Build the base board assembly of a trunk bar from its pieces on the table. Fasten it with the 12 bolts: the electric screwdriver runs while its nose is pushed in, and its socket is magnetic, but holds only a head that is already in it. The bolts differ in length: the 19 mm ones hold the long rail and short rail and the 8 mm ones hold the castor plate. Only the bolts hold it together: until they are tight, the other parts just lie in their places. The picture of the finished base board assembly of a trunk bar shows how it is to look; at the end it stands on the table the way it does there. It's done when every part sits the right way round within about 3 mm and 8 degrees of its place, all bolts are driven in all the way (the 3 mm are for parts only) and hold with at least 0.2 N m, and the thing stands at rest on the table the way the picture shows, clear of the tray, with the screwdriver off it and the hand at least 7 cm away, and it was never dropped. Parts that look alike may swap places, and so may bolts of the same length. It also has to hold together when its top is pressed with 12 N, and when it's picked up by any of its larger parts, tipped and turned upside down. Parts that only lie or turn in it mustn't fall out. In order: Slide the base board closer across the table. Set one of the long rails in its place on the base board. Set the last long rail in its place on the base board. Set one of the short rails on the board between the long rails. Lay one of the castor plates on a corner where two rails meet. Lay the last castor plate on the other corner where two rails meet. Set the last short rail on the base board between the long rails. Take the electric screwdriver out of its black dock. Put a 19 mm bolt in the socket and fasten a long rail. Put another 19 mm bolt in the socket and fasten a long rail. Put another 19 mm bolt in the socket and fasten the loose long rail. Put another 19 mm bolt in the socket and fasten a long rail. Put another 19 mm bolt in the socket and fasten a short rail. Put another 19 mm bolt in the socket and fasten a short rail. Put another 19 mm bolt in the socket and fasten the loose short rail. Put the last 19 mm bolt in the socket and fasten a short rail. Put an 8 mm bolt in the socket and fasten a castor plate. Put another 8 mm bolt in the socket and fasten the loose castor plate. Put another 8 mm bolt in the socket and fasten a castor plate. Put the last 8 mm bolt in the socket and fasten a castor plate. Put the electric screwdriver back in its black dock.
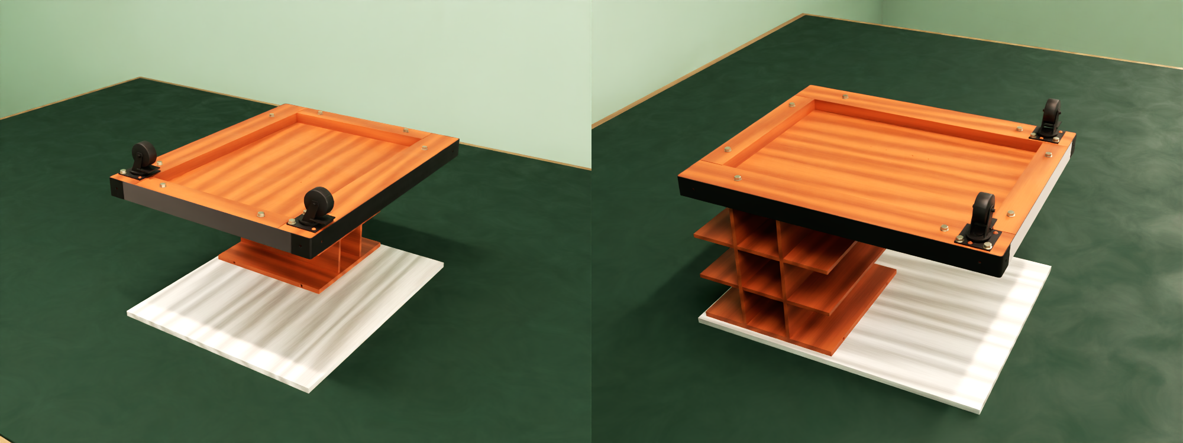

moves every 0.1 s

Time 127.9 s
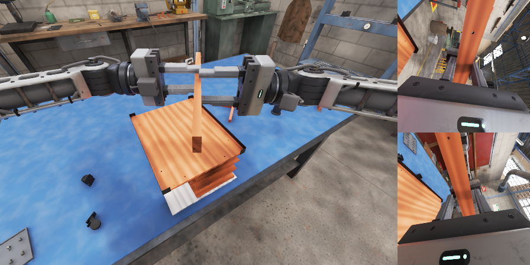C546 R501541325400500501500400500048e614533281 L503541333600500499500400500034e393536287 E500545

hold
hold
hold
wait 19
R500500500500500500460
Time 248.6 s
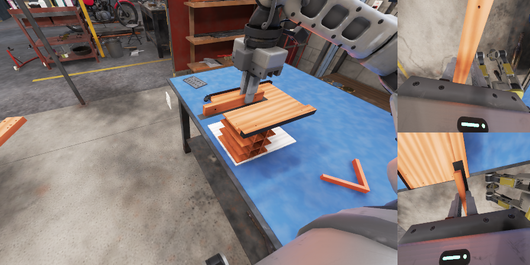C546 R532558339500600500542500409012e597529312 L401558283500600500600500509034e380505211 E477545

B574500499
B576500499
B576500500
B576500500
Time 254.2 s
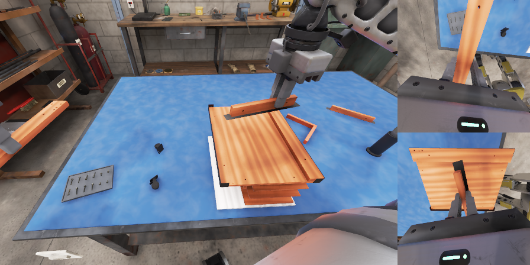C546 R549558333499600500527500404012e606529305 L412557298500600499600500494034e384498228 E477545

R499499500 L499500499 B500500415
R498500501 L498500498 B500500417
R497500501500499500500 L498500497501499500500 B500500419
R496500501 L498500497 B500500422
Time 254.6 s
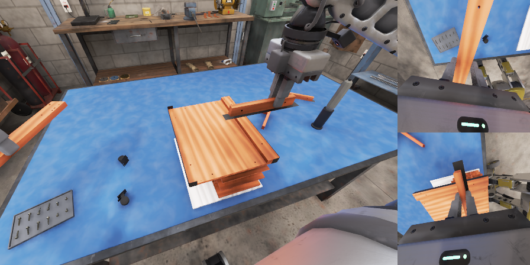C546 R548558334499600500528500404012e606529306 L411557297500600500600500494034e384499227 E477545

R496499501500499500500 L497499497500499500500 B500500424
R496500502500499500500 L497499496500499500500 B500500427
R495500502500499500500 L497500496500498500500 B500500430
R494500502500499500500 L497500495 B500500434
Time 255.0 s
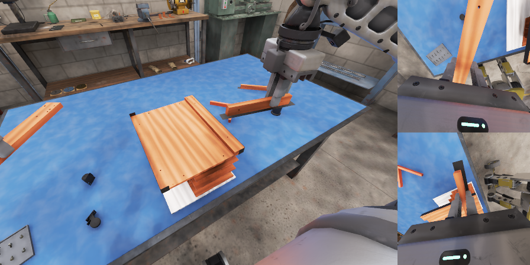C546 R547558334499600500529500404012e607529304 L410557296500600500600500496034e383499229 E477545

R494500502500498500500 L496500495500499500500 B500500438
R494500502500498500500e496496504 L495500494500498500500 B500500442
R493500502500498500500 L495500493 B500500446
R492500502500498500500 L495500493500498500500 B500500450
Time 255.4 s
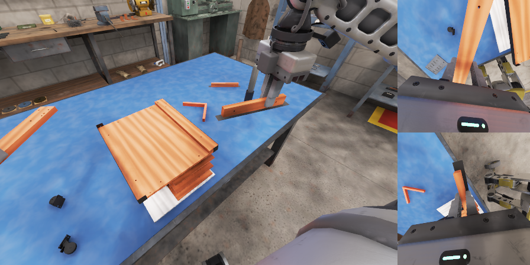C546 R544559336499600500532500405012e605529306 L408558293500600500600500498034e382500226 E477545

R492500503500498500500 L495500493500498500500 B500500455
R491499503500498500500 L495499493500498500500 B500500461
R490499503500498500500 L494499492500498500500 B500500466
R490500503500498500500 L494500491500497500500 B500500471
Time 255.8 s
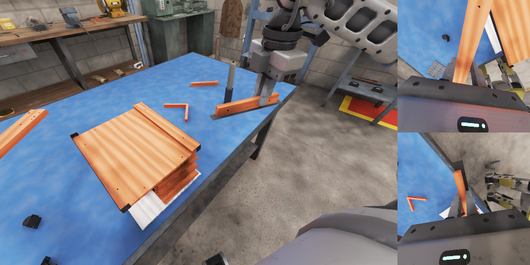C546 R540559337499600500535500406012e602529309 L406558290500600500600500501034e381501223 E477545

R490500503500497500500 L495500492500497500500 B500500476
R491500502500497500500 L495500492500498500500 B500500482
R490500502500498500500 L494500491500498500500 B500500488
R489500503500498500500 L494500490500497500500 B500500493
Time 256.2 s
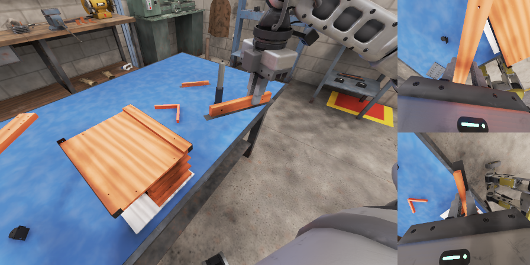C546 R535559338499600500538500408012e598529313 L403558286500600500600500506034e380503218 E477545

R489500503500497500500 L494500491500497500500
R491500502 L495500492500498500500
R494500501500498500500 L496499494
R496500501 L498499496500499500500
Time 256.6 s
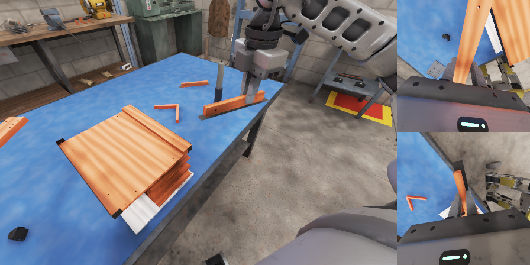C546 R532559339500600500542500409012e595529315 L402558283500600500600500508034e379505215 E477545

hold
hold
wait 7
E502500
E521500
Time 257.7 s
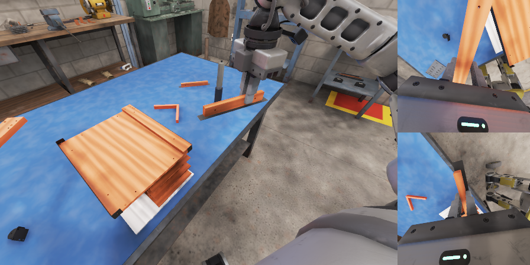C546 R532559339500600500542500409012e595529315 L402558283500600500600500509034e379505215 E477545

E550500
E577500
E586500
E571500
